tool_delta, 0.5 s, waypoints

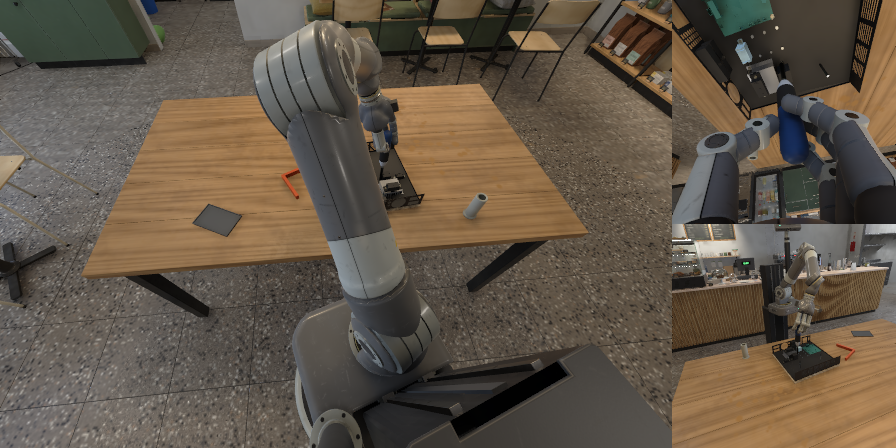R 162 565 683, 37 92 8, 12 -13 98, 25, tips 0 -16 175, 30 5 173, 0 32 180, -30 8 175. Base. Head -22 57. Camera 781, 0 84 55, 100 0 0

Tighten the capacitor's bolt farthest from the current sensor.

R498502497500500500485t500519492i500500500m500466488r500501501 E500500
